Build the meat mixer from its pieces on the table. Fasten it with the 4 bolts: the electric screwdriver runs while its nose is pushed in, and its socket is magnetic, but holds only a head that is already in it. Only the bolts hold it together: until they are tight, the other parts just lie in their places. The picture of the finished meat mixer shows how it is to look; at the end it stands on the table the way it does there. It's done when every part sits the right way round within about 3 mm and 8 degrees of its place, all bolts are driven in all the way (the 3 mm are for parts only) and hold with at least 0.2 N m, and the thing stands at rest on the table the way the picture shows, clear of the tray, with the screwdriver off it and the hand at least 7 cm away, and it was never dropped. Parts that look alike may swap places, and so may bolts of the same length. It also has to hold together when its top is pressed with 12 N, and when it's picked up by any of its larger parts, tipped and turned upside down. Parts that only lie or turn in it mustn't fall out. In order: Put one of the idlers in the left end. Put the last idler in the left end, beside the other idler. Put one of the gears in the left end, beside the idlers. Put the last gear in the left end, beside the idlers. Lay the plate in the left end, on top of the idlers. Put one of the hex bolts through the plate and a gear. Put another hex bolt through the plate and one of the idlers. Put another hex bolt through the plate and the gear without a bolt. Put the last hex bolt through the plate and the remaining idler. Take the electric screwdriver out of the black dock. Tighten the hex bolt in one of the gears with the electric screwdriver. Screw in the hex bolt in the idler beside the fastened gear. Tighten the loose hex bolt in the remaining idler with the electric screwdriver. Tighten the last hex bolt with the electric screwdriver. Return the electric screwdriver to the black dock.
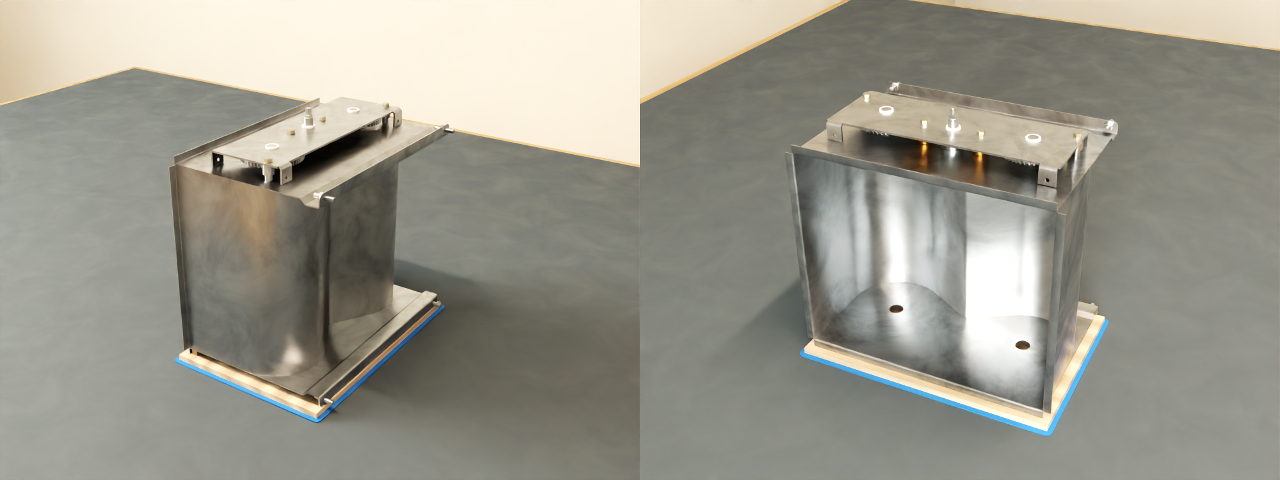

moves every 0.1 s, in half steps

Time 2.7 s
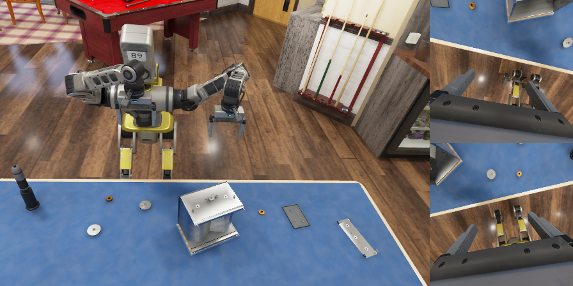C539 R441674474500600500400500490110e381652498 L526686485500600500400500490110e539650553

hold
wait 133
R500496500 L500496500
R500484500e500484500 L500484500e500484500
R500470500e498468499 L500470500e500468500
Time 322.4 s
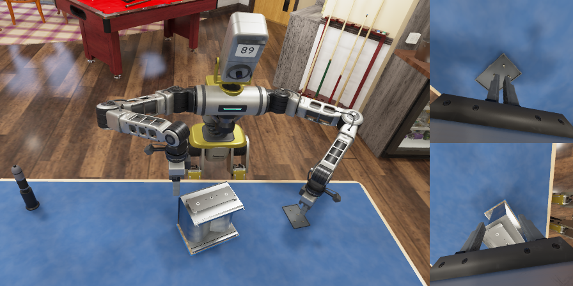C539 R481691417501600500489501599072e424652454 L614741438500600500436500423010e652662495

R392488493501534503500
R398494494501532503500
R412502495500526500500
R432510495500518500500
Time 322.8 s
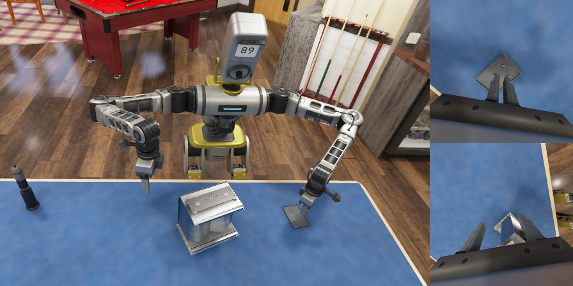C539 R461690416501600500511500599072e414655465 L614740438500600500436500423010e652662495

R455512498500512500500
R476508498
R491504500499502502500
hold
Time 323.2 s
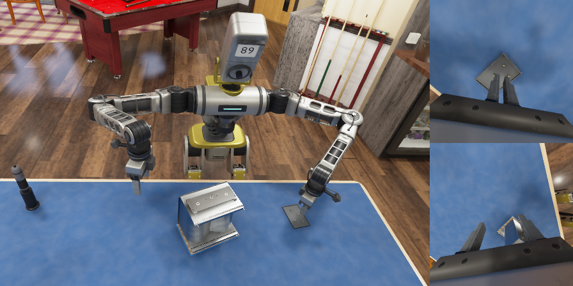C539 R456692415501600500515500599072e411657469 L614740438500600500436500423010e652662495

hold
hold
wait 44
L498498504500496500500
L498496508500490500500
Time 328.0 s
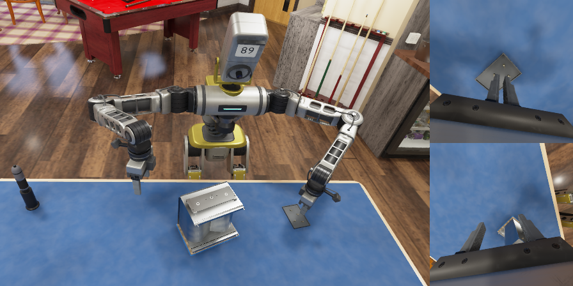C539 R456692415500600500515500599072e411657469 L614740438500600500437500422010e652662495

L494494515499480502500
L489496524499472502500
L485502531500462500500
L484512533501454498500
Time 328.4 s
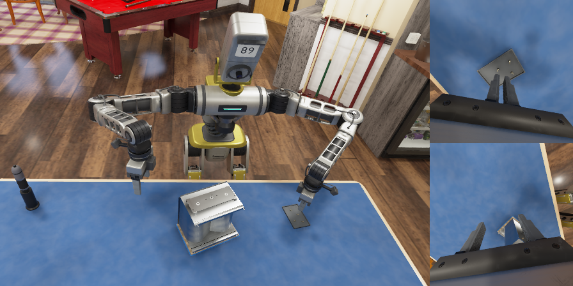C539 R456692415500600499515500599072e411657469 L612740443499600500454499411010e653663498

L485520531500454500500
L487522525500462500500
L491520516500474500500
L495516509500484500500
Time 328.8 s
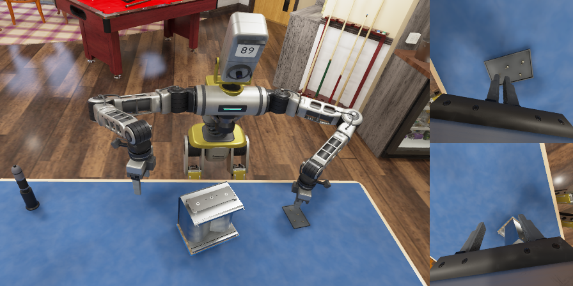C539 R456692415500600499515500599072e411657469 L609744448500600500480500402010e654665499

L500510504500492500500
hold
hold
L500500500
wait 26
L497502501
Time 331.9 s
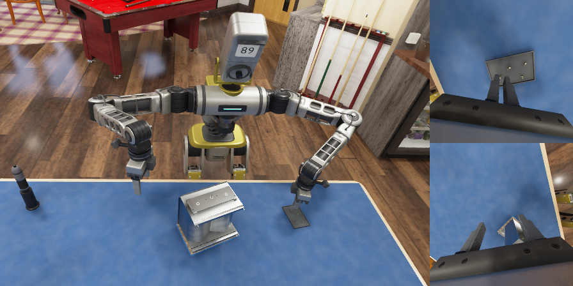C539 R456692415500600499515500599072e411657469 L609745448500600500484500401010e654665499

L490510501500502500500
L483520502500504500500
L477528504500506500500
L478530502500506500500
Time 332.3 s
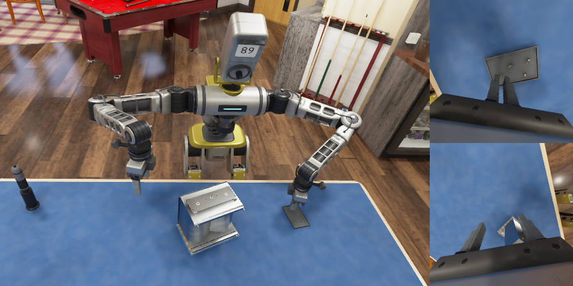C539 R456692415500600499515500599072e411657469 L606749449500600500481500402010e653667497

L487526502
L497520501500502500500
L500512500
L500506500
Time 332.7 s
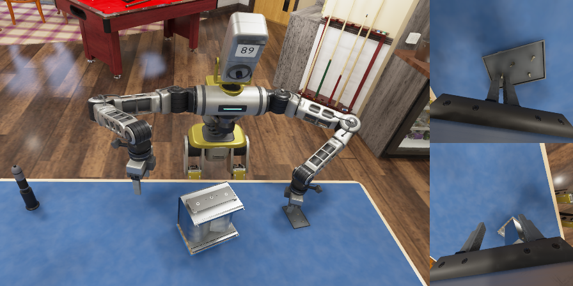C539 R456692415500600499515500599072e411657469 L604753449500600500479500402010e652668494

L500502500
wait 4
L500500500500500500490
hold
hold
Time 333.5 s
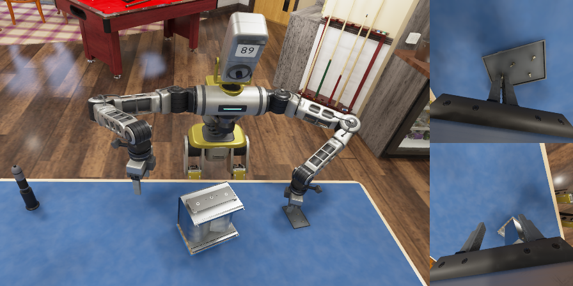C539 R456692415500600499515500599072e411657469 L604753449500600500479500402006e652668494

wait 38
L498496499
L495488497499500502500
L484472491500500504500
L469456485500500509500e497480489
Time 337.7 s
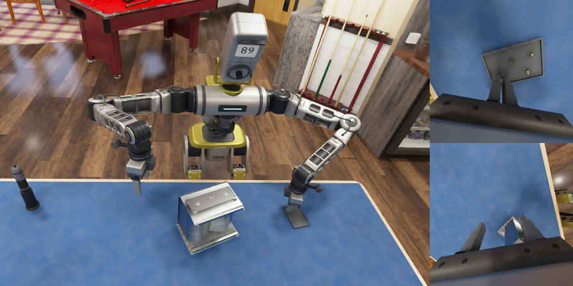C539 R456692415500600499515500599072e411657469 L603751448498600500479499402006e652668494

Re502496501 L455442478498500512500
L443434471498498517500
L434430466497498521500
L427430462498498524500
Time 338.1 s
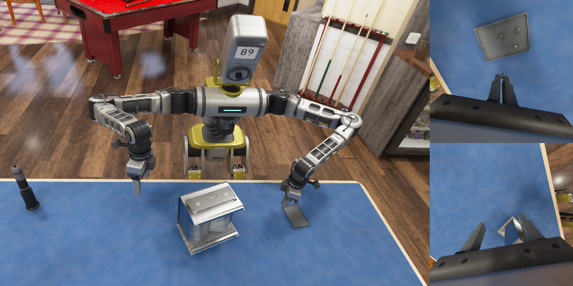C539 R456691415500600499515500599072e411656469 L591737443487599498480495402006e650663491

L423430462499498527500
L424432460500496530500
L424436460499496531500e481488472
L422438459498496533500
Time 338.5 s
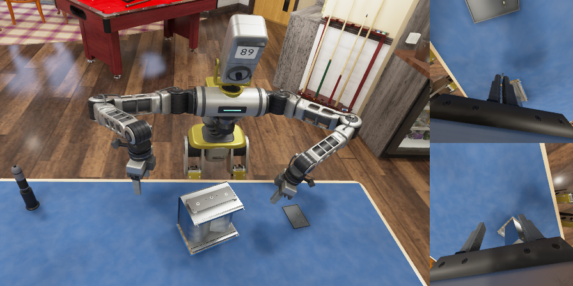C539 R456691415500600499515500599072e411656469 L575723434467594497484491402006e646661484

L419438460500496534500
L416442461501496535500
L416442458503496536500
L416442458505496537500
